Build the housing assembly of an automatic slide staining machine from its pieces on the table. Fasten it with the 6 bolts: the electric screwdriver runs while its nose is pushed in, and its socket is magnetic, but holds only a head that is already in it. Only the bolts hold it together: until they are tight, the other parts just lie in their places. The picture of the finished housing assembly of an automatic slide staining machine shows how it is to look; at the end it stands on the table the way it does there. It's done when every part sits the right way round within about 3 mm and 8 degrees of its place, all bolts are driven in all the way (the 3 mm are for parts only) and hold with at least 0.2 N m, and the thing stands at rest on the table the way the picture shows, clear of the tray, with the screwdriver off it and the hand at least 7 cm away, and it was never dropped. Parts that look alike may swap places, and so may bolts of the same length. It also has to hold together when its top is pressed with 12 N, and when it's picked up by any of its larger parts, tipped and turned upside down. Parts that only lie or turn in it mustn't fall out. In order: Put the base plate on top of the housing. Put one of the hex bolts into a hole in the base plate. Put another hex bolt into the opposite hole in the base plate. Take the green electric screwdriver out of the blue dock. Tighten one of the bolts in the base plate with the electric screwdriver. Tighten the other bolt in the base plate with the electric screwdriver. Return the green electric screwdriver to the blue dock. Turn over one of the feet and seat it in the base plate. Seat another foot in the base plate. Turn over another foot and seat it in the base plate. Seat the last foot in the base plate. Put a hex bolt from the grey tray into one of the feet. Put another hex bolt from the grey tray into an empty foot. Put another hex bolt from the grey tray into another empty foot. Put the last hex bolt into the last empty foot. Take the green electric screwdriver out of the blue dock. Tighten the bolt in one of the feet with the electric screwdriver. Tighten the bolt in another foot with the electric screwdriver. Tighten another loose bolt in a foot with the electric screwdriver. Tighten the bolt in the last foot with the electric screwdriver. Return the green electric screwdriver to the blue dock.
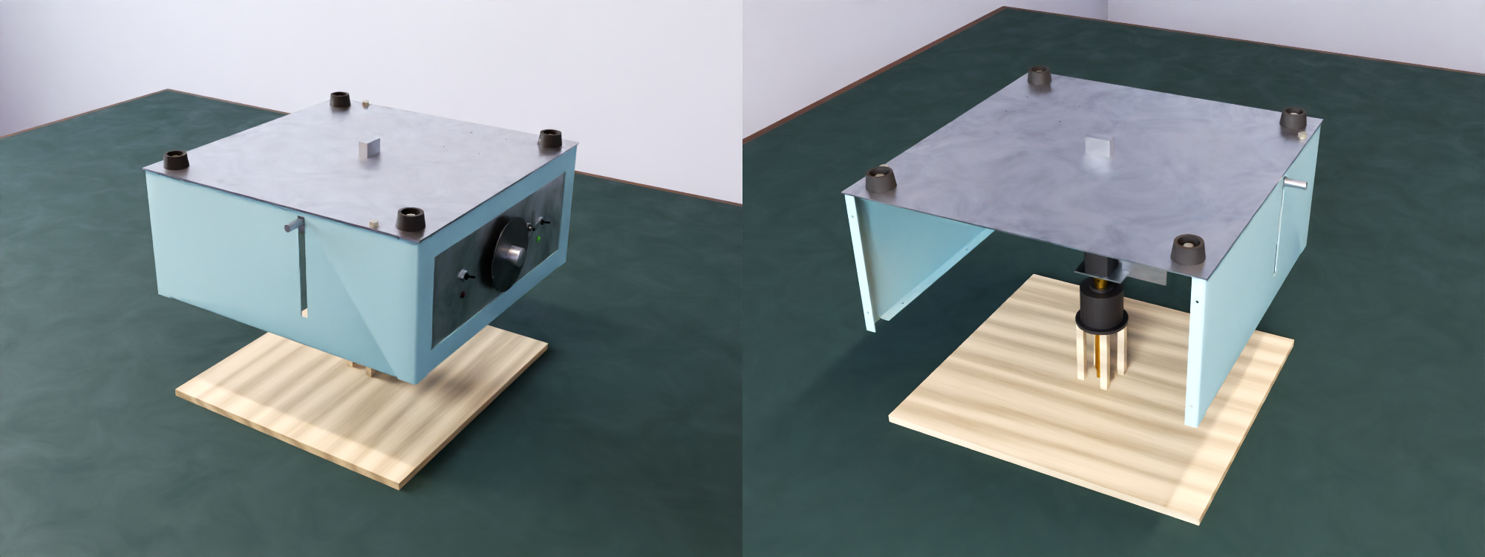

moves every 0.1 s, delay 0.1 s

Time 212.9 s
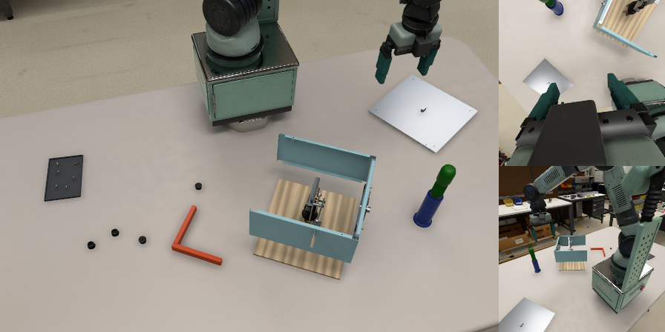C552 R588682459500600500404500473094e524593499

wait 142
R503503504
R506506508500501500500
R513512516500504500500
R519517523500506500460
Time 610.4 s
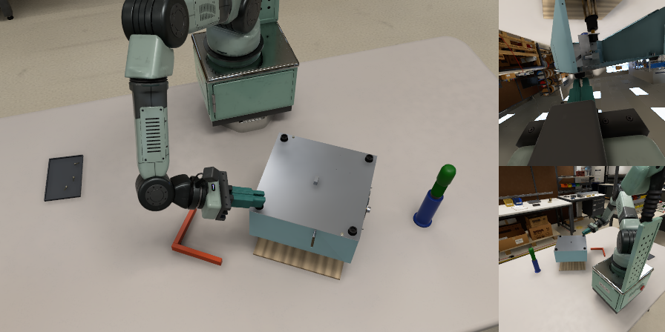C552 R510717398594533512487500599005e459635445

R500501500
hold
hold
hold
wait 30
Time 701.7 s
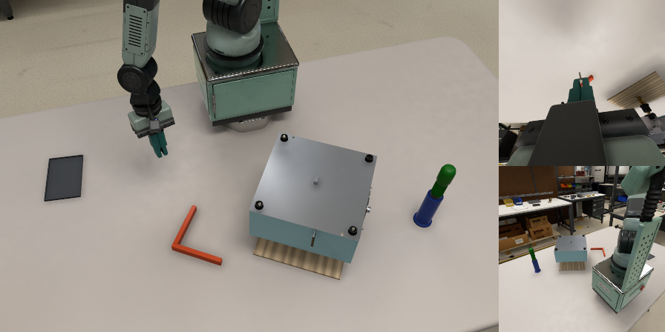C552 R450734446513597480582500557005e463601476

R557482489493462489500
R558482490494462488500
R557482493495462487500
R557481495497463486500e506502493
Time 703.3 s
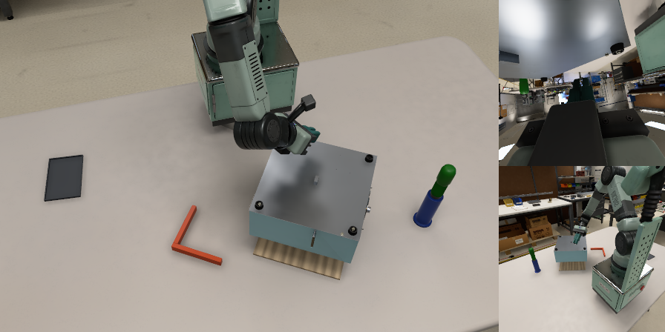C552 R544711441558561554433499574005e488611455

R552502497503500496500
R544502497502501497500
R532502497501501498500
R520501498
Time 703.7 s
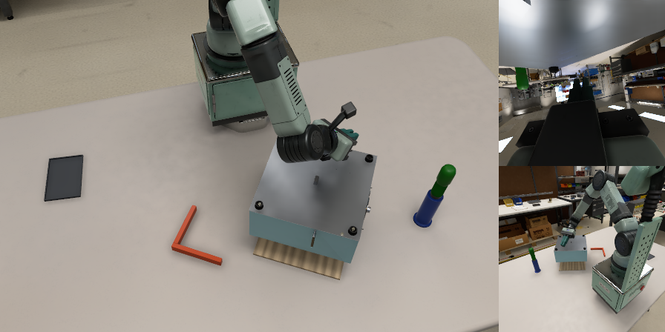C552 R566712440561555558431499573005e497618449

R510501499
hold
hold
hold
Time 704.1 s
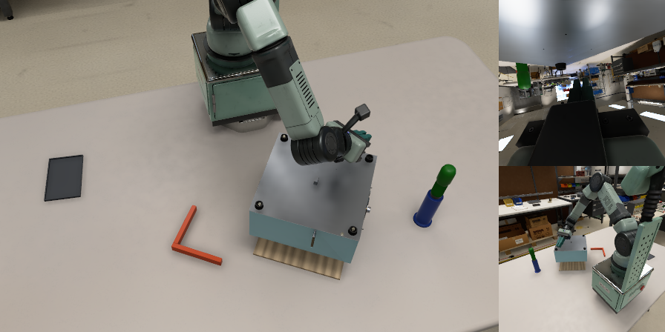C552 R571712439561554557432500573005e499620448

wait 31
R502500499
R504501496
R508502492
R511504489
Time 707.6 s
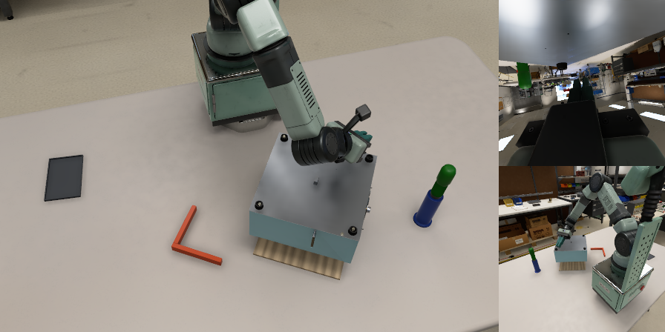C552 R572712438561554557432500573005e500620447

R511505489
R509506491
R506505495
R503505498
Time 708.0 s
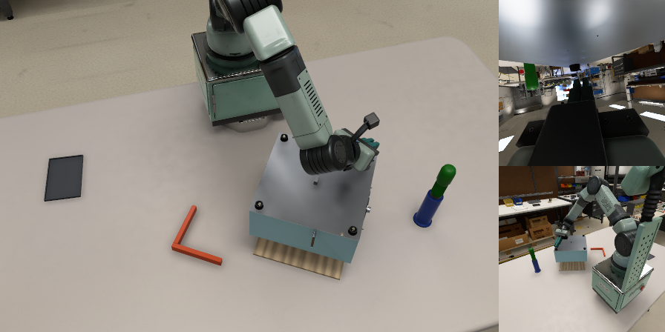C552 R576714434561554558432500573005e503624445

R501503499
R500502500
R500502500
R500502500
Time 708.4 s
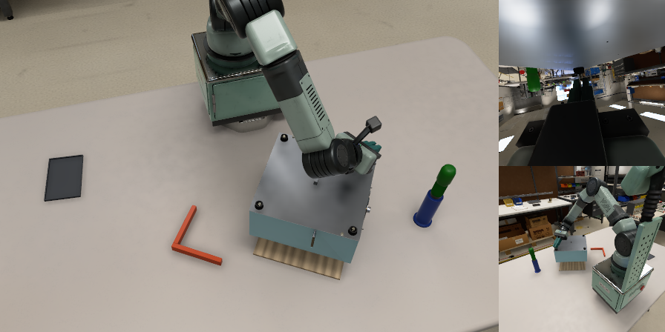C552 R577715434561554557432500573005e503625444

R501502499
hold
R501500500
hold
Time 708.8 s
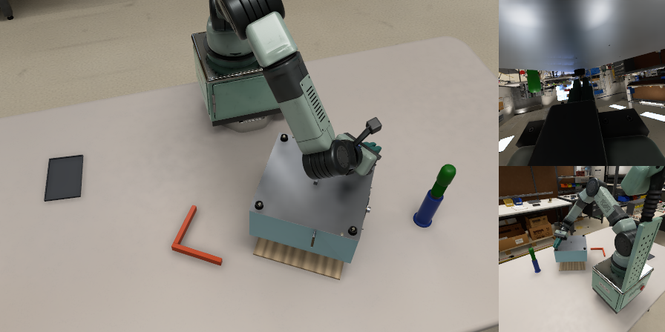C552 R577716434561554557432500573005e504626444

hold
R500500502
hold
hold
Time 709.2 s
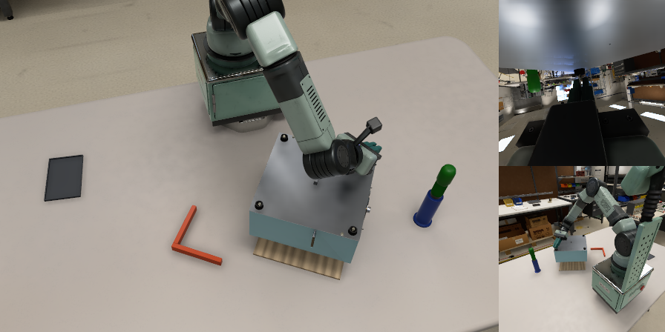C552 R577716434561554557432500573005e504626444

R500500499502500498500
R499500498505500495500
R498500498507500492500
R498500498508500491500
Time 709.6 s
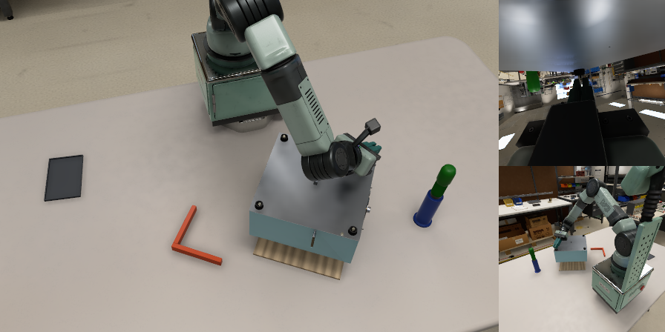C552 R577716434563551559432500573005e503628442

R498500498508500492500
R498500498507500493500
R499499499504500495500
hold
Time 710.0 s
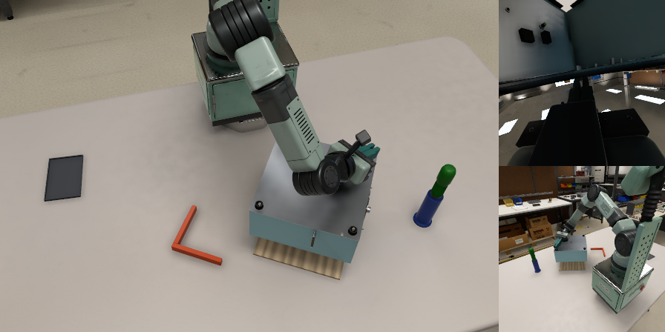C552 R576716433568537564432500573005e499635438

hold
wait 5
R500501500501500499500
hold
R499501500
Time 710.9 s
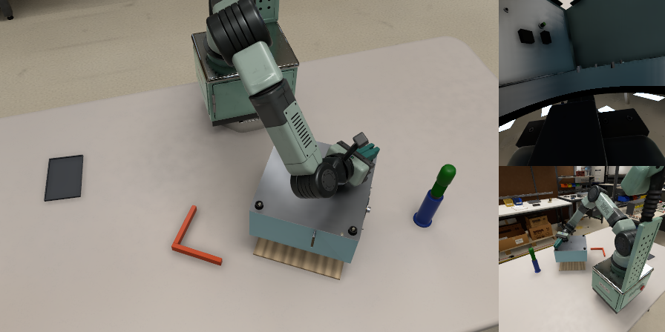C552 R576716433569534564432500573005e498636437

R500501500501500499500
hold
R500501500
R500501500
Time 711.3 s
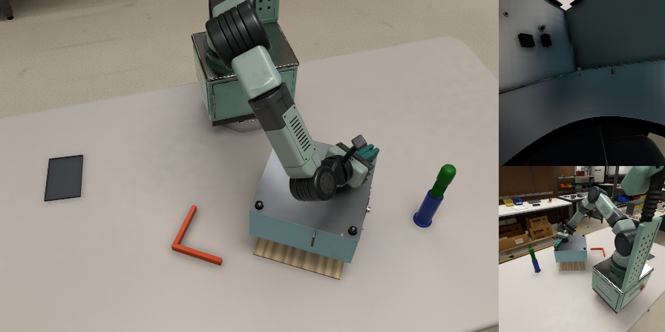C552 R576716433569532565432500573005e498638436

hold
R500501500
hold
hold
hold
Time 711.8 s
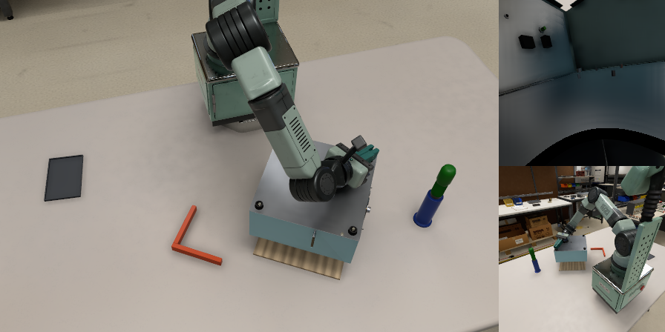C552 R576717433569532565432500573005e498638436

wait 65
R500500500500500500515
R500500500500500500507
hold
hold
hold
hold
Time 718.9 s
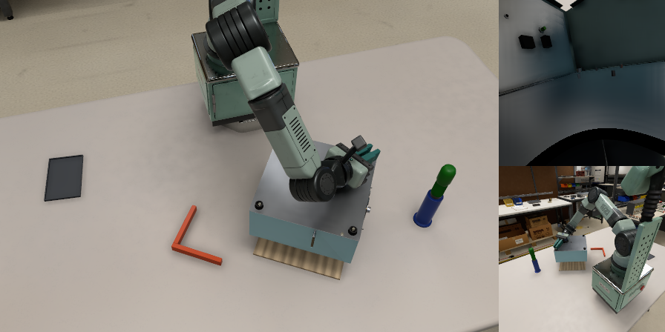C552 R576717433569532565432500573012e498638436

R500499500
R500497500
R503492499498500503500
R508487498494500507500
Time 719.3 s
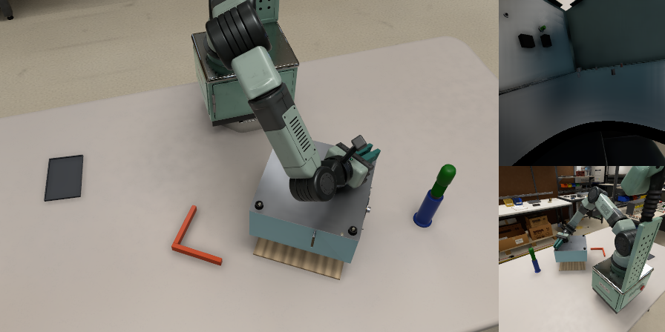C552 R576716433569532565432500573012e498638436

R517485497488500512540
R525486494482500519540
R532488492477500525540
R536491491473500529540
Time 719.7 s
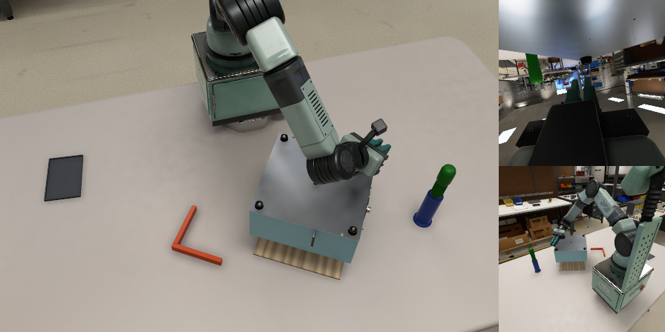C552 R582711431562552558432500573016e506626444

R536495490472500530528
R537496489471500530500
R538497487472500528500
R543497487475500526500
